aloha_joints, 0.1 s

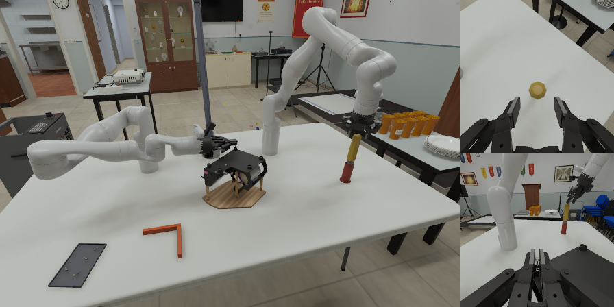R joints -32 90 -78 134 12 -3 85, 288 43 970, -17 97 -14, 98 17 -2, 6. L joints -18 30 -9 85 28 85 47, 432 540 1015, -35 35 -87, 71 71 0, 55. Camera 1146 -181 1410, -85 22 -49, 25 97 -1
[-0.308, 0.518, -0.155, 1.483, 0.494, 1.488, 0.818, 0.64, -0.559, 1.570, -1.369, 2.346, 0.202, -0.048, 1.479, 0.07]

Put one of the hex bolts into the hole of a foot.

[-0.308, 0.518, -0.155, 1.483, 0.494, 1.488, 0.818, 0.64, -0.559, 1.581, -1.361, 2.341, 0.209, -0.045, 1.485, 0.01]
